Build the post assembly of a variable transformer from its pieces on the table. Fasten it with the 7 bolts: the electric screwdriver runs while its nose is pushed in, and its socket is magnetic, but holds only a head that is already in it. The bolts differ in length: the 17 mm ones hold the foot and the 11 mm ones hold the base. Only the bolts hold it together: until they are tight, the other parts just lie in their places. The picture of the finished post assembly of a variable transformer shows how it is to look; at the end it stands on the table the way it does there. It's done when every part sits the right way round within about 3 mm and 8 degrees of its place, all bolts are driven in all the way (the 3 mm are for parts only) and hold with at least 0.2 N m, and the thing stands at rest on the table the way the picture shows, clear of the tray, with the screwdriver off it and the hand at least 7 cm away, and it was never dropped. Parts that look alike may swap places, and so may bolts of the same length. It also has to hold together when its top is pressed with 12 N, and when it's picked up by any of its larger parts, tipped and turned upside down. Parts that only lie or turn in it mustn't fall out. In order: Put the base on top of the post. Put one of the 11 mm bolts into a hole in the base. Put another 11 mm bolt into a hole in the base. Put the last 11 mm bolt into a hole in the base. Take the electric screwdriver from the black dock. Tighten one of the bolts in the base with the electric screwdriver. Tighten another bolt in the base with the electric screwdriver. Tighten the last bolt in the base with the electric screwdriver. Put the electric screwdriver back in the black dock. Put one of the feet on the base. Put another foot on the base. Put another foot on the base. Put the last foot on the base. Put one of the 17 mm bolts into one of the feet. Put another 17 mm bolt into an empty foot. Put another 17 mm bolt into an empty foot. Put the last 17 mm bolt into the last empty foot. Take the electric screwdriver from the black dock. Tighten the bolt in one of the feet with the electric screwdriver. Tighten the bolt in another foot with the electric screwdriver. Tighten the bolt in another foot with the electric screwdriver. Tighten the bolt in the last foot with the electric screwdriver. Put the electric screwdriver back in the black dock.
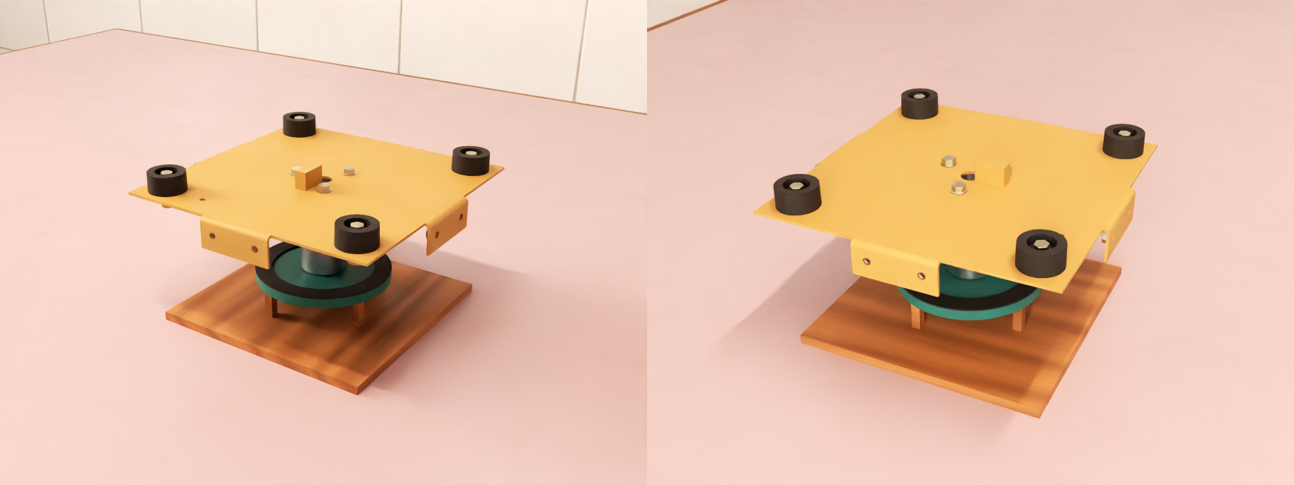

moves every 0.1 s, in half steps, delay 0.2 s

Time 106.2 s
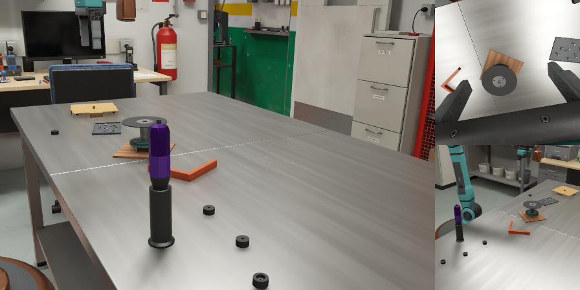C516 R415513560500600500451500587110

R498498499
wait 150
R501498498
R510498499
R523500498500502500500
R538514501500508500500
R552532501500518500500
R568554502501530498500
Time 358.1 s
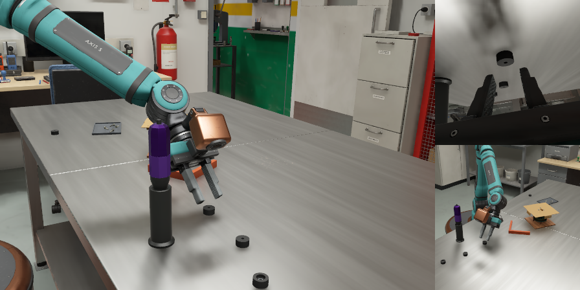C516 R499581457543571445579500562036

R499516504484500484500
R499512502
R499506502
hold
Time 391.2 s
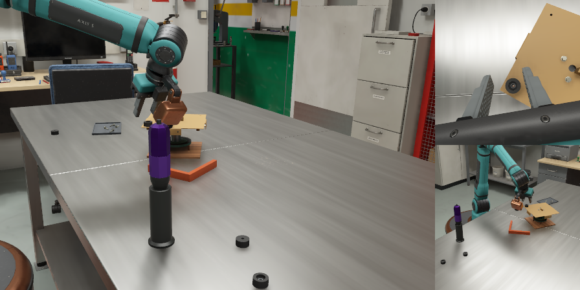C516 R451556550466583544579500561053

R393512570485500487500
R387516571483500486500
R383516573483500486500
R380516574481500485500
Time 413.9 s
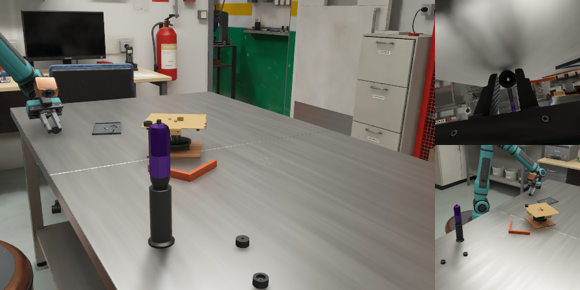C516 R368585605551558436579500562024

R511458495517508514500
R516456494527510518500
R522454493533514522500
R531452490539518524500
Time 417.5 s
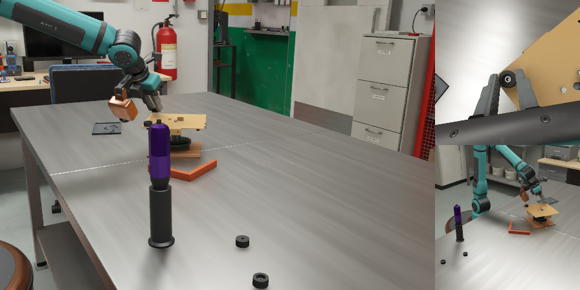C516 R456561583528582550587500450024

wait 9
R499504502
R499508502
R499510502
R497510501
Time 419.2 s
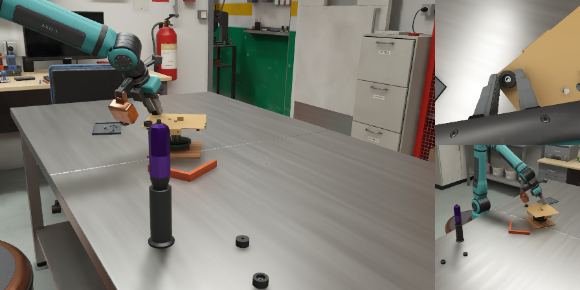C516 R456563583529582550587500450024

hold
hold
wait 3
R497498501
R497496501
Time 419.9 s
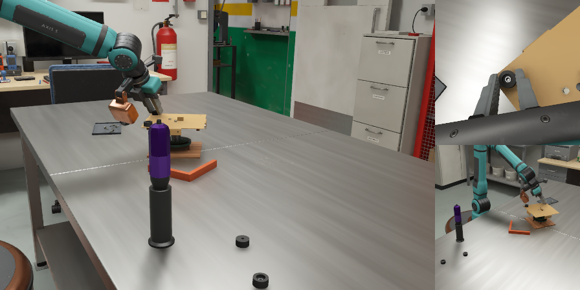C516 R456563583528582550587500450024

R497494501
R497496501
R497498501
hold
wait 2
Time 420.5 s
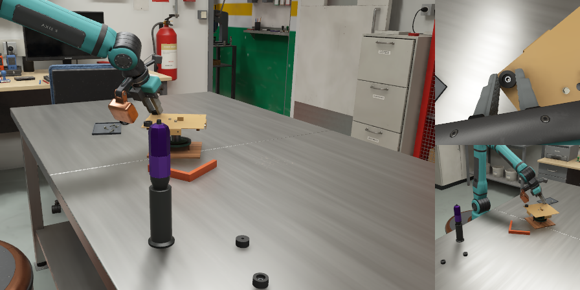C516 R456563583528582550587500450024

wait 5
R497498501501500498515
R497498501501500498509
hold
hold
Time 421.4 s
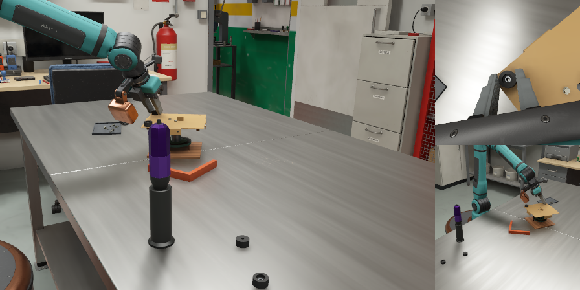C516 R456563583528582550587500450034

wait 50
R498494499
R498486499
R498474499
R498464499
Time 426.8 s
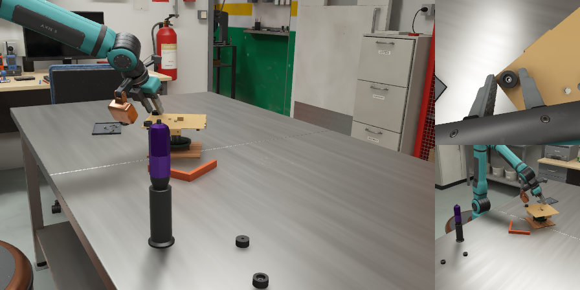C516 R456563583529582550587500450033

R497452501499500502500
R497440501495500504500
R499426502489500505500
R499416502482500509500
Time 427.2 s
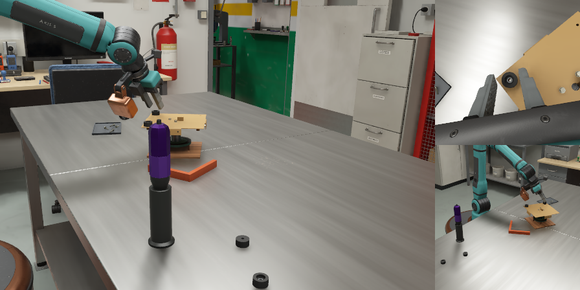C516 R456558583529582550587500450033

R499410502474500514500
R500412500465500520500
R500418500461500522500
R500426500457500524500
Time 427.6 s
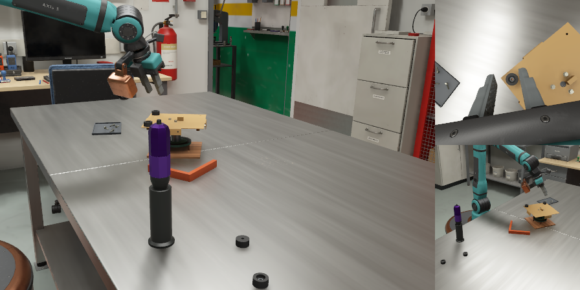C516 R456546584524588542587500450033

R498434499457500524500
R497440498460502524500
R497446498462502520500
R497452498468500519500
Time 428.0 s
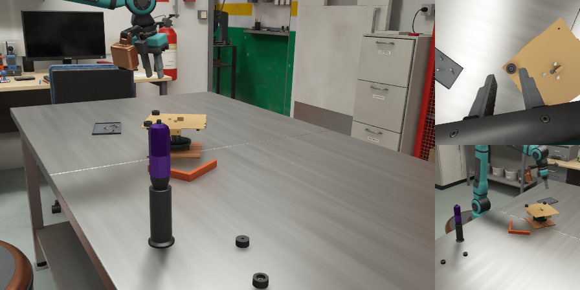C516 R456535584513597522587500451033

R498460499473500515500
R498470499479500513500
R500478500484500509500
hold
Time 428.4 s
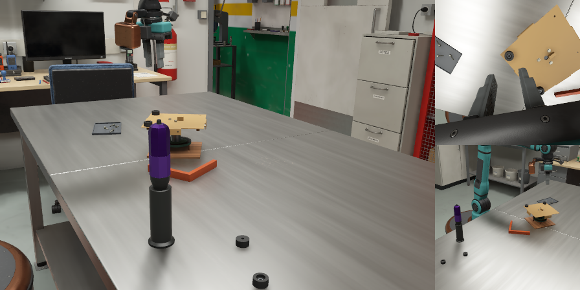C516 R456528584503600505587500450033

hold
R497496501
hold
hold
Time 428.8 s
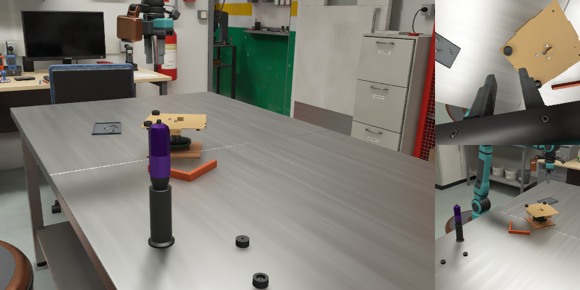C516 R456526584500600500587500450033

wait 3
B500497500
B500491500
B500481500
B500472500
B500463500
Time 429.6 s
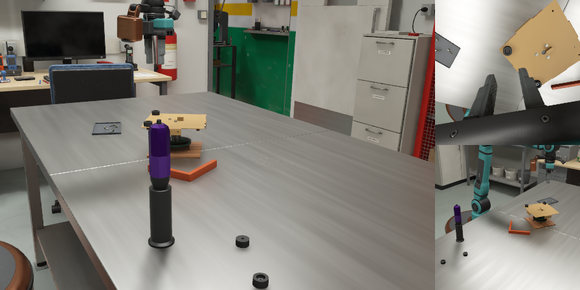C516 R456526583500600500587500450033

B500455500
B500447500
B500441500
B500436500
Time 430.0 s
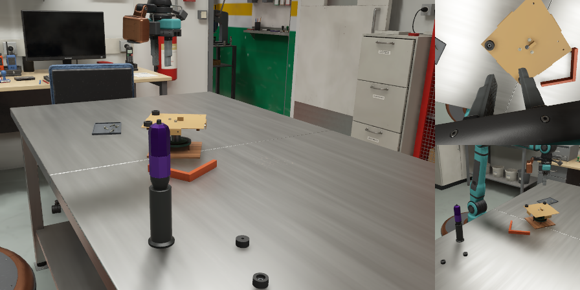C516 R463526571500600500587500450033

B500431499
B500428499
B500426500
B500425500
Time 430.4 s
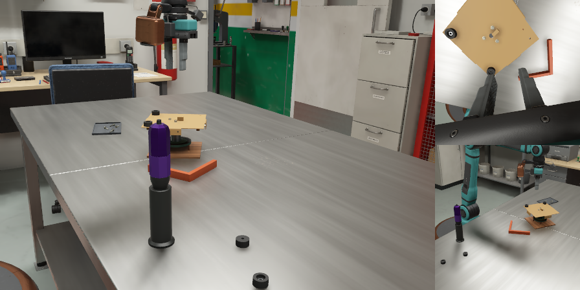C516 R476526548500600500587500450033

B500425500
B500427499
B500429500
B500433500
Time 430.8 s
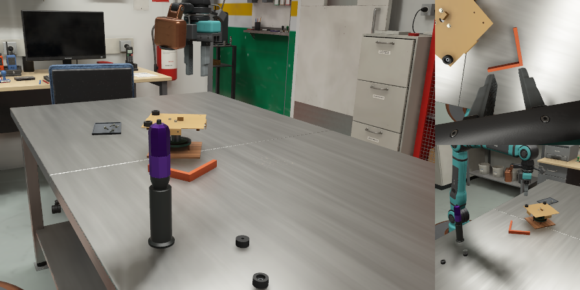C516 R491526521500600500587500450033

B500438500
B500445499
B500452500
B500459500
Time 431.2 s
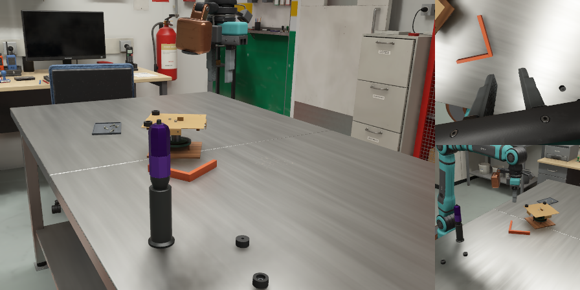C516 R505526497500600500587500450033

B500467500
B500476500
B500486500
hold
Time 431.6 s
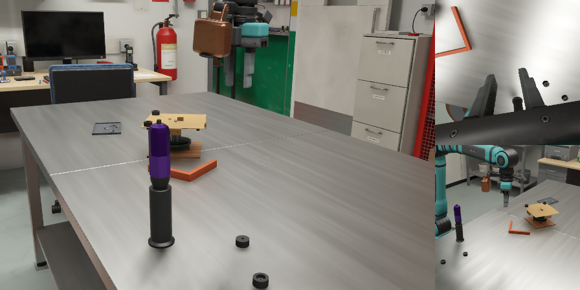C516 R514526482500600500587500450033

hold
hold
hold
hold
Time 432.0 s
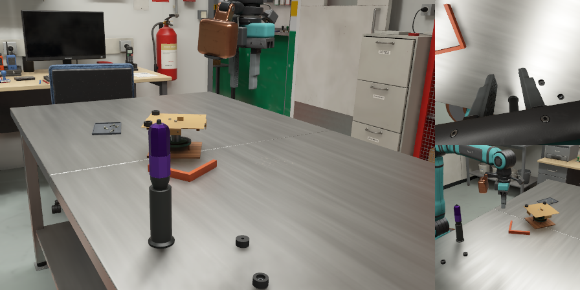C516 R515526479500600500587500450033

hold
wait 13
R498494499500500500523
R497486493
R497476483
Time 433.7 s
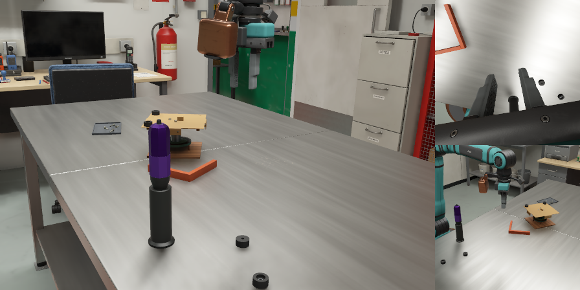C516 R515526479500600500587500450033

R496468466
R495474446
R494502423
R492536408
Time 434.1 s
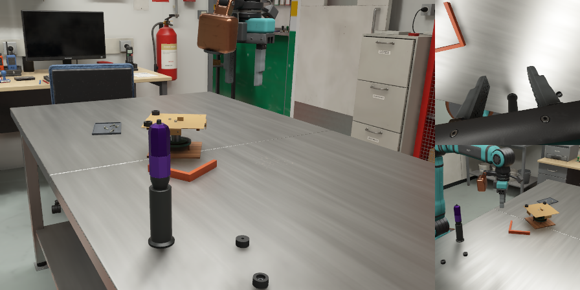C516 R515523477500600500587500450056

R490564397
R492578391500498500500
R492582386
R492582383
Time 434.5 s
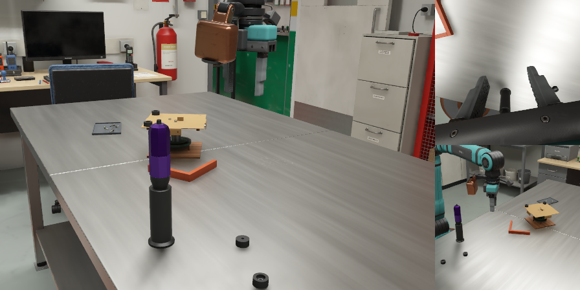C516 R514529463500600500587500450056

R492584386
R490584390
R490586397
R490586407
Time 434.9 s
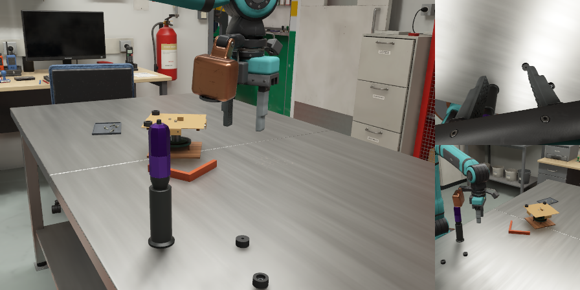C516 R513541446500600501587501451056

R492582422498498499500
R494576438
R495570453
R496570463
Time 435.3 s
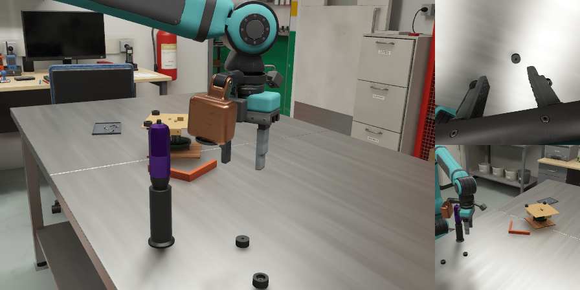C516 R512555432500600501587500451056

R496572473
R497572479
R497572483
R497568486
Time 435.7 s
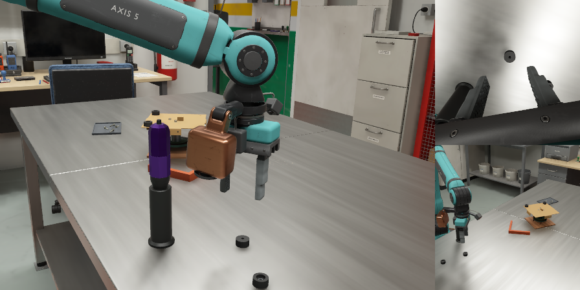C516 R512566426500600500588500452056

R497556491
R496542495
R497524498
R497512501
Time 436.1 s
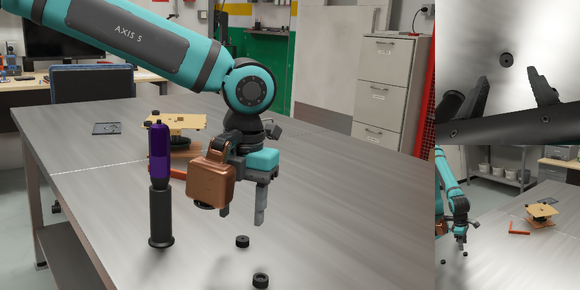C516 R512576424500600500588500452056

hold
hold
hold
hold
